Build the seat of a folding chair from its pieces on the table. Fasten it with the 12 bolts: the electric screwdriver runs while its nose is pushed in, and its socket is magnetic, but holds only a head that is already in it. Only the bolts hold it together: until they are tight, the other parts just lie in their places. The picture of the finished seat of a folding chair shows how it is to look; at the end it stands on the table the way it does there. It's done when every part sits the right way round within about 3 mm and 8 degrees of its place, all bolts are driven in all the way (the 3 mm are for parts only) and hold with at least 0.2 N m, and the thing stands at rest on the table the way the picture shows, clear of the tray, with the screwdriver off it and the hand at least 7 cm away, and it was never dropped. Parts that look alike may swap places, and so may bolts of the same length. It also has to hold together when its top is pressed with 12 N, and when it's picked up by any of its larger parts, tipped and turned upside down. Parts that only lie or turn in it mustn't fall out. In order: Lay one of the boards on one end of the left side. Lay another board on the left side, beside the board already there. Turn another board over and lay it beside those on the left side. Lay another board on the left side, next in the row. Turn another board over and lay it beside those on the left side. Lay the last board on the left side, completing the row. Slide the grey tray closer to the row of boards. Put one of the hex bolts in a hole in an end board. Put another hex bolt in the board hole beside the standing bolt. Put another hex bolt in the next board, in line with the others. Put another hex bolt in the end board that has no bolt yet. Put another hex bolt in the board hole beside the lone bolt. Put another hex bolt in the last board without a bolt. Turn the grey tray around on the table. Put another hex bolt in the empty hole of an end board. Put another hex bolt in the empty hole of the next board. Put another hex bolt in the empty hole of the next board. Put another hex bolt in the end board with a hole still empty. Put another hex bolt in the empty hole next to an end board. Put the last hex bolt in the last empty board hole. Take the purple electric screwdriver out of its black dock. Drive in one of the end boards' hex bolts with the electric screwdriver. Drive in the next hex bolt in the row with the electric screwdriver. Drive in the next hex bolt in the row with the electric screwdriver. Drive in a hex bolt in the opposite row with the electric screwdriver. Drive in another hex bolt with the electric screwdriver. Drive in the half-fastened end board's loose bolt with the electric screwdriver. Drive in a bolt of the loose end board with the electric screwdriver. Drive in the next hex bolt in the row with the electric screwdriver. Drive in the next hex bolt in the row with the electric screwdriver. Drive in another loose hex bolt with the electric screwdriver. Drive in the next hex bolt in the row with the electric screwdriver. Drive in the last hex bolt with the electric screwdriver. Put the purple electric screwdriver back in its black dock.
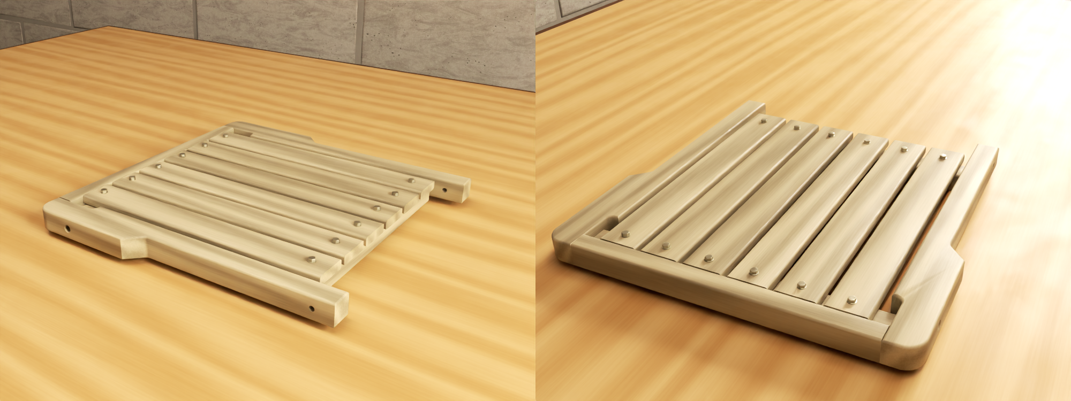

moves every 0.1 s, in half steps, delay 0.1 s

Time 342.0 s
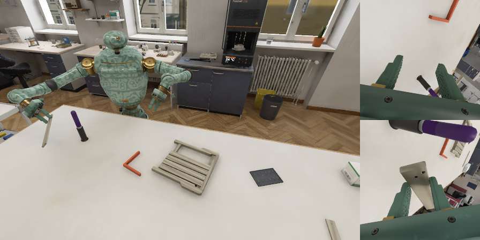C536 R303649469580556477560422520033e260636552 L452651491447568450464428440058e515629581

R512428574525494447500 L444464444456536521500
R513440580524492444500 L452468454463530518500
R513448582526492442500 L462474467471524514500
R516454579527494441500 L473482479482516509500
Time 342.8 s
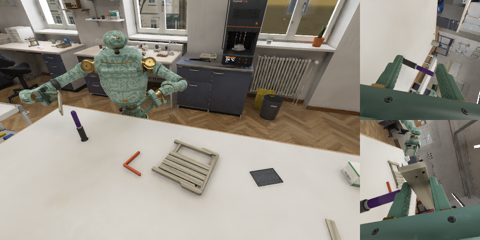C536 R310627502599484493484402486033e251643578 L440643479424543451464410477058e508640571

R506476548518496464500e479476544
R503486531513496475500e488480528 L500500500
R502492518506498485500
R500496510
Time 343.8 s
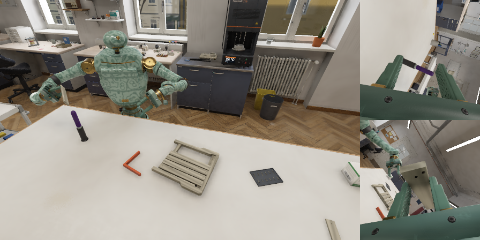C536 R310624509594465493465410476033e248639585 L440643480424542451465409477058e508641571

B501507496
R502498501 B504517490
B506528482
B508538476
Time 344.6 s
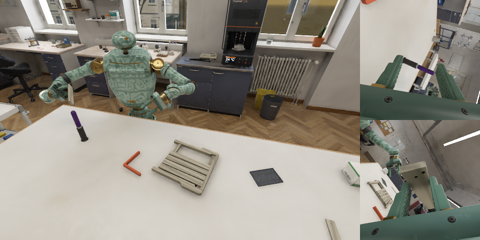C536 R324624513592465482462410480033e273639597 L449643469419542459462409481058e530641550

B515566459
B515565460
B514563462
B513559464
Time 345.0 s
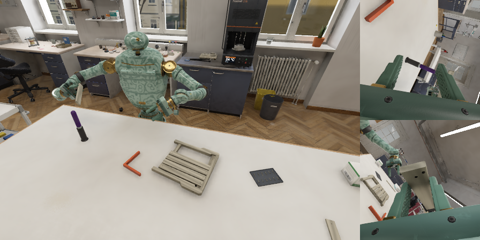C536 R340624515589466471460410485033e299639604 L459643456415542470461409486058e548641527

B512553467
B510546472
B508537477
B506526484
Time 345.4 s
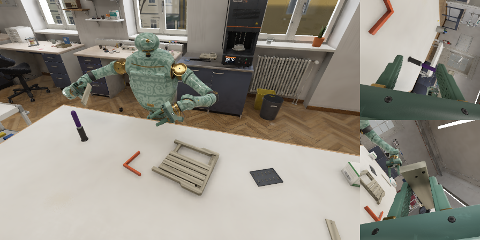C536 R352624515586466463459410489033e318639608 L465643445412542478459409489058e559641509

B503515491
hold
hold
hold
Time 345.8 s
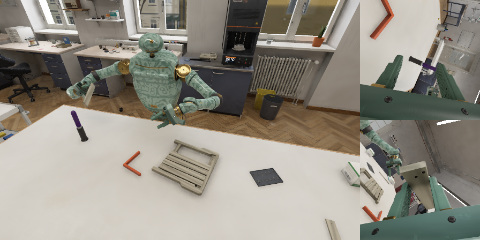C536 R355624515585465461459410490033e322639608 L466643443412542480459409490058e561641505

hold
hold
hold
hold
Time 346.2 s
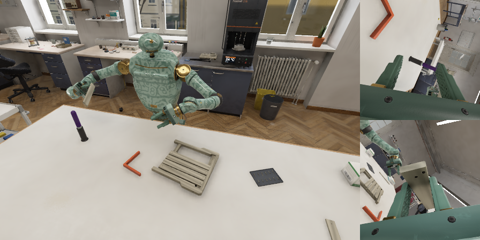C536 R355624515585465461459410490033e322639608 L466643443412542480459409490058e561641506

hold
hold
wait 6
R506500499
R513502495e498496496
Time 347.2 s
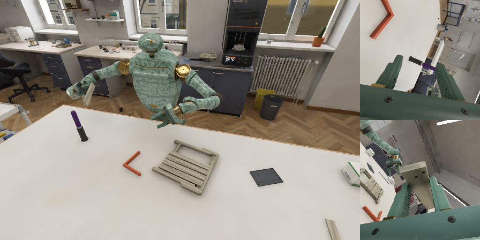C536 R355624515585465461459410490033e322639608 L466643443412542480459409490058e561641506

R530506489e496494492
R545512480e496496485
R563518473
R579522467e506526470
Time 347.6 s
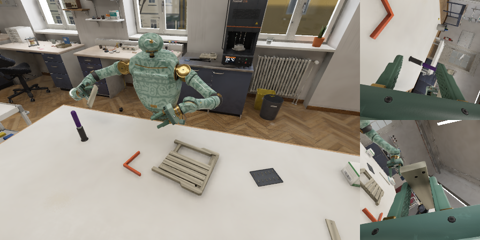C536 R364626511585465461459410490033e321640605 L466643443412542480459409490058e561641506

R591524464e506530463
R594524463e508530457
R594524463500500500500e510530451
R595522461e510526444
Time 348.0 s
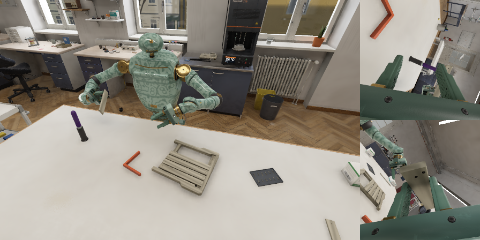C536 R384632503585465462458410490033e323647595 L466643443412542480459409490058e561641506

R598524461e515528440
R601526463e522532437
R603528464e527532433
R602530462
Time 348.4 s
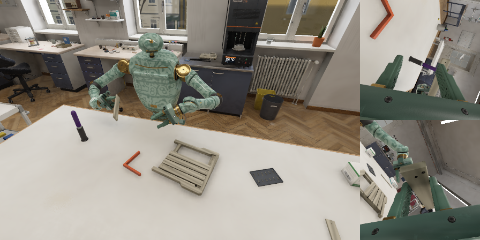C536 R406637494585465462458410490033e328654581 L466643443412542480459409490058e561641506

R600530462
R598528464e545532432
R597526465
R594526466
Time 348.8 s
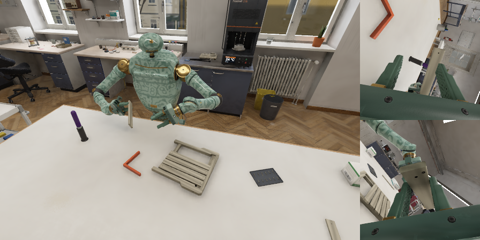C536 R427644486586465462458410490033e338662567 L466643443412542480459409490058e561641506

R584524471
R572520474
R553514481
R534508487
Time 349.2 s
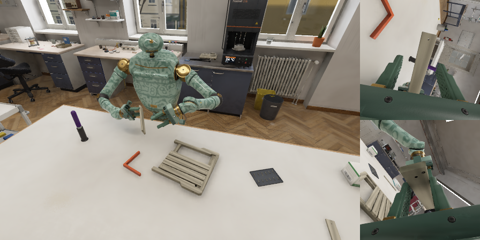C536 R442648481586465462459410490033e349667558 L466643443412542480459409490058e561641506

R517502493
hold
hold
hold
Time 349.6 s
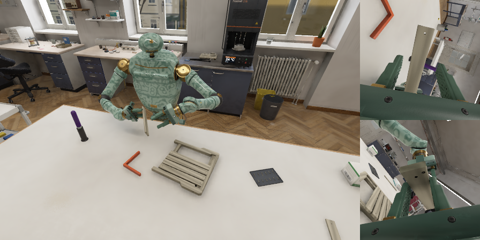C536 R444648480586465461459410489033e351668556 L466643443412542480459409490058e561641506

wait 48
L497500500
L490504500
L482508497
L475510494
L470512494
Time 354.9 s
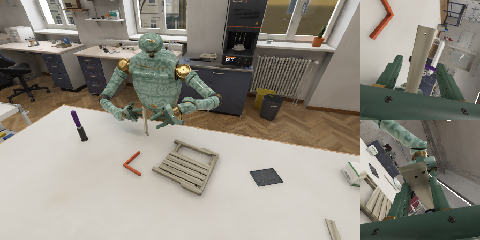C536 R444648480586465461459410489033e351668556 L463644442412542480459409490058e559642504

L466514493
L467514494
L472510495
L482508497
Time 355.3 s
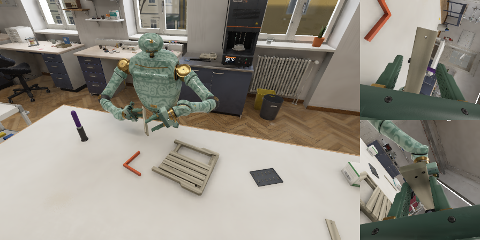C536 R444648479586465461459410489033e351668556 L456647441412542480459409490058e553645501

L491504499
L496502499
hold
hold
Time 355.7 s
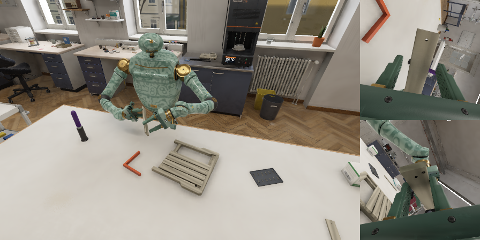C536 R444648480586465461459410489033e351668556 L454648440412542480459409490058e552646500

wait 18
L502498501
L503498502502500501460
L503498502502500501460
L502498501500500500463
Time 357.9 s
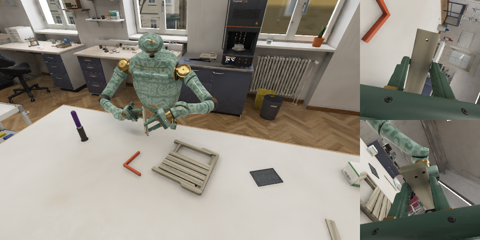C536 R444648480586466462459410489033e351668556 L455648440411542480460409490033e553646501

hold
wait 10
R500500503500500500525
hold
hold
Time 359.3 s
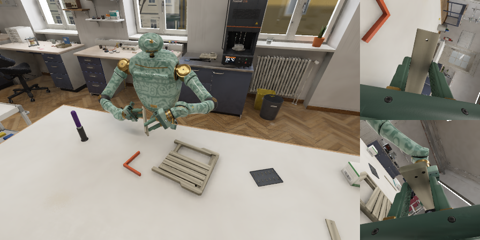C536 R444649480586465462459410489055e351668556 L455648440411542480459409490032e553646501

hold
hold
R495502504
R485506507
R472512512499498502500
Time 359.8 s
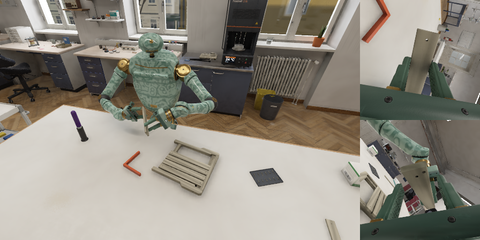C536 R443649480586465461459410489058e350668558 L455648440411542480459409490032e553646501

R457518519500496503500
R446520526501488506500
R442518530502478511500
R446514533502466518500 L506502499502498497500
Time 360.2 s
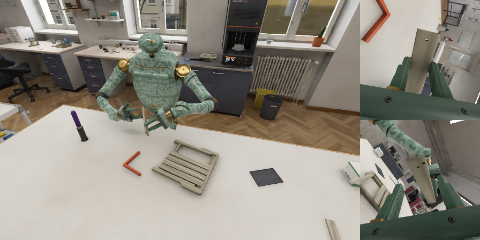C536 R432653485590470469464408485058e341662561 L455648440411542480459409490032e553646501

R449512535503454524500 L516506494505496493500
R453512536504446529500 L536512491507492490500
R456512535504444532500 L555518487513486485500
R455510537504442532500 L575528484518482478500
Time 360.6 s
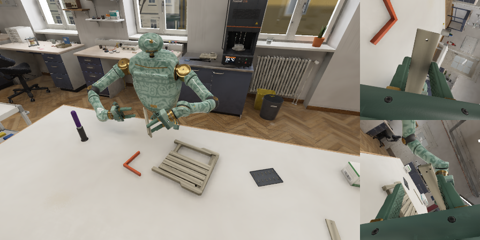C536 R422656493599489503490404475058e334646554 L462651438416550477454413482032e556642502

R452510537504440532500 L591534478521478470500
R453508536504440532500 L599536474523474467500
R452506535504440532500 L602534473526474467500
R447506534503440531500 L605532475526474467500
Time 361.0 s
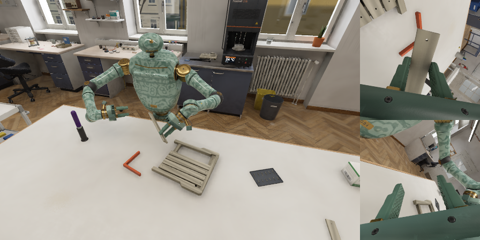C536 R412658500589510544523406474058e338634542 L482659433434571474441430459032e562635503

R444506534501442530500 L605530478524474466500
R446508533497442529500 L607532482524472466500
R445510530490440525500 L611532484526472467500
R446508526484442520500 L611534484526474467500
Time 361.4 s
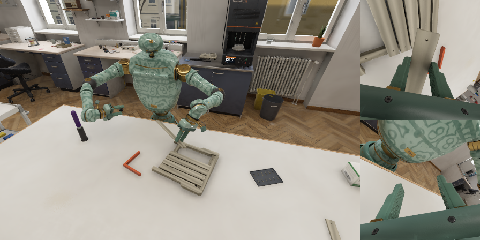C536 R398661508556529577550414496058e346623532 L508667428462590479438458433032e563630503

R444506522478442514500 L607536482526474467500
R441506522472440509500 L604536480524474466500
R439508521470440508500 L600534479524474466500
R439508521468440507500 L587528483521478470500
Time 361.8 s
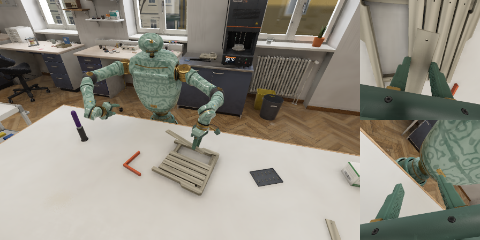C536 R385663512519549585550420534058e350610528 L531675424488599492446486417032e559628499

R441508518469440505500 L574520488517482475500
R443508516468440504500 L555516494513486482500
R442510513468440504500 L533512498508492489500
R444510514468442504500 L514506500503496492500
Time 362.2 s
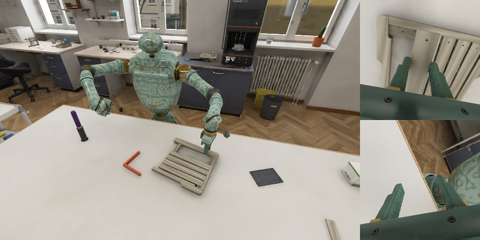C536 R375665515487565574532432566058e347600532 L541678422498600500453499412032e554627495

R446508514471444504500
R449506511472444498500 L500498500
R447504509476444493500
R450504512480444486500
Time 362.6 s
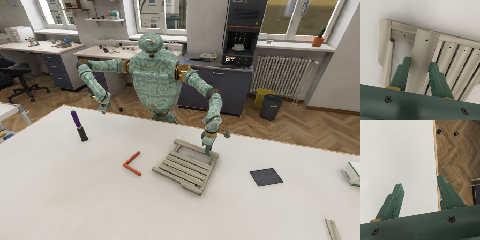C536 R361667518461580544494449586058e339594541 L541678422500600500453500412032e553627494

R455504515487444481500
R458504515491444474500
R456506514493444471500
R455506515496444471500
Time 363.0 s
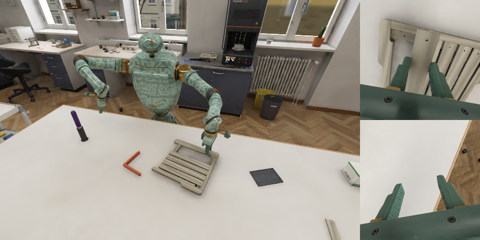C536 R353668521462589524455459580058e328593557 L541678422500600500453500412032e553627494

R457506516496444471500
R460506516495444469500e456532601
R460506516495444469500
R460506519496446471500e474544597
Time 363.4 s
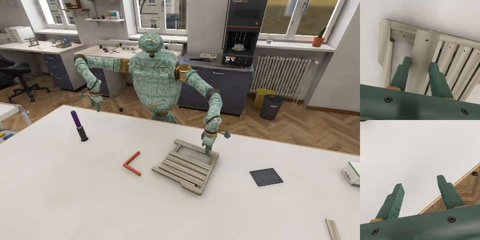C536 R343670524480598506416479549058e319598578 L541678422500600500453500412032e553627494

R463506518496446471500
R466504513497452473500
R472502512498460479500
R483502510498470486500
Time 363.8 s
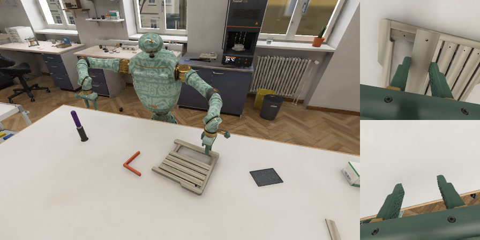C536 R336671527497600500402497519058e316606594 L541678422500600500453500412032e553627494

R489500505497480491500
R495498504499490494500
hold
hold
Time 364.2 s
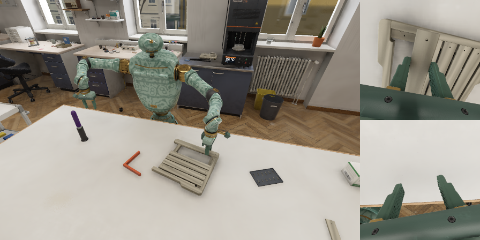C536 R335671527501600499401501512058e316608597 L541678422500600500453500412032e553627494

R500500500
hold
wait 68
L499502502
L498510503
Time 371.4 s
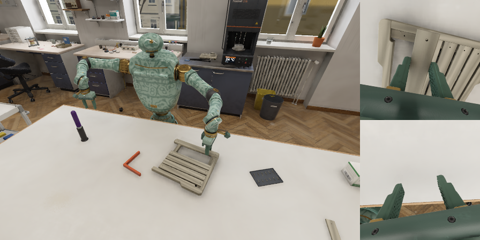C536 R335671527501600499401501512058e316608597 L541678422500600500453500412032e553627494

L494522505
L492536509
L489546512e504512508
L490550515
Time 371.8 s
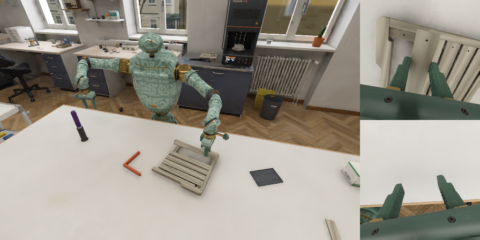C536 R335671527501600499401501512058e316607597 L540684423500600500453500412032e554630495

L490544515
L489538512
L493524507
L494514505
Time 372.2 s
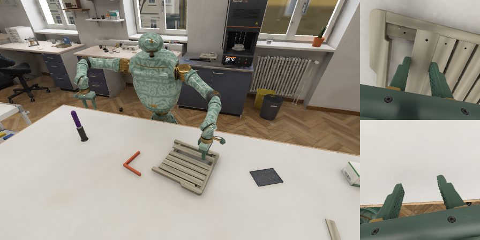C536 R335671527501600499401501512058e316607597 L537694426500600500453500412032e555633497

L498506503
hold
hold
hold
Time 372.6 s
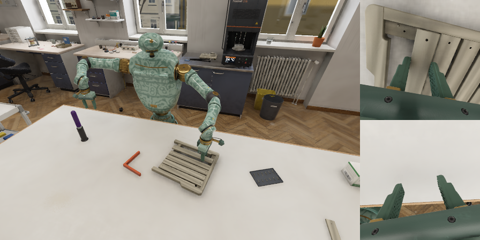C536 R335671527501600499401501512058e316607597 L537695426500600500453500412032e555633497

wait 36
L499500502
L499502502
L500506500
L500510500
L500510500
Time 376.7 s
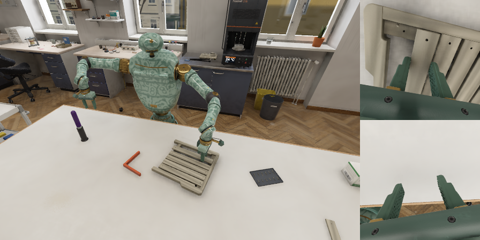C536 R335671527501600499401501512058e316607597 L537697426500600500453500412032e554634497

L500508500500500497500
L500506500
L500504500500500497500
L501500498498500499500
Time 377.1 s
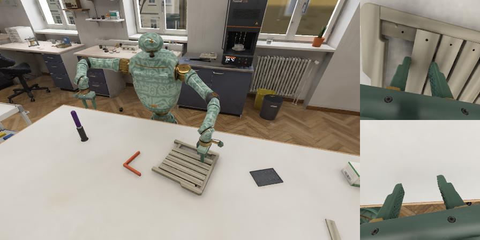C536 R335671527501600499401501512058e316607597 L537698426502600499453500412032e553635497

L501500498498500499500
hold
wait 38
L500500500498500499514
L500500500498500499508
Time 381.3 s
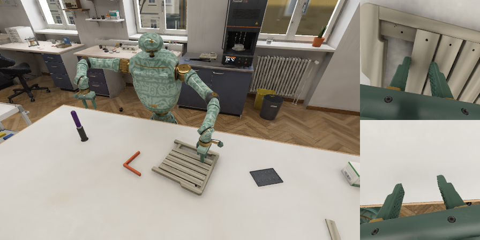C536 R335671527501600499401501512058e316607597 L537698426502600499453500412032e554635497

hold
hold
hold
L502498501
hold
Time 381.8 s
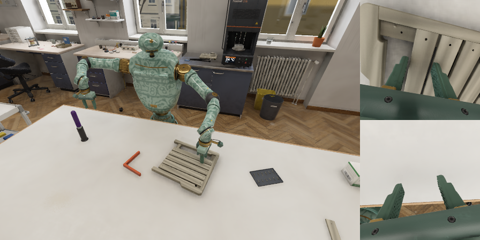C536 R335671527501600499401501512058e316607597 L537698426503600498453500412040e554635497

hold
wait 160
L499498502
L499490502
L502480501
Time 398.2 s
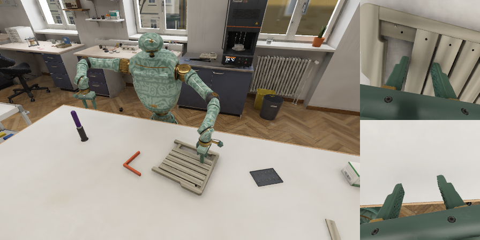C536 R335671527501600499401501512058e316607597 L537697426503600498453500412040e554635497

L502468501
L505458503500496500517
L511454508500486500500
L520456514502476501500
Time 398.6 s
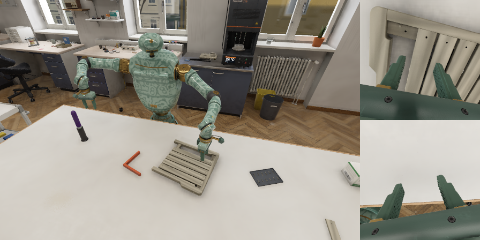C536 R335671527501600499401501512058e316607597 L538690427503600498457500410057e556631498

L533466518502464501500
L543478525500454500500
L550490530500446500500
L553496532499440502500
